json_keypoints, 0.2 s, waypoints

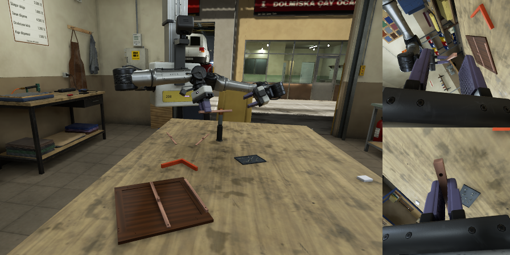R 518 -6 1060, 45 10 -89, -82 -35 -46, 9. L 421 288 1081, -27 -89 -37, 61 14 -78, 44. Base. Camera 1423 -438 1235, -90 36 -25, 36 93 2
{"right": {"points": [464.2, -18.4, 1166.5, 530.2, -1.5, 1066.6, 506.6, -11.4, 1053.5]}, "left": {"points": [453.2, 395.0, 1125.2, 440.7, 293.0, 1055.5, 401.6, 283.7, 1105.8]}, "base": [0.0, 0.0, 0.000]}

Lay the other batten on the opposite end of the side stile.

{"right": {"points": [479.1, -62.2, 1141.4, 540.4, -49.9, 1038.0, 515.5, -54.0, 1026.5]}, "left": {"points": [453.0, 395.1, 1125.0, 440.6, 293.0, 1055.3, 401.4, 283.7, 1105.7]}, "base": [0.0, 0.1, 0.000]}
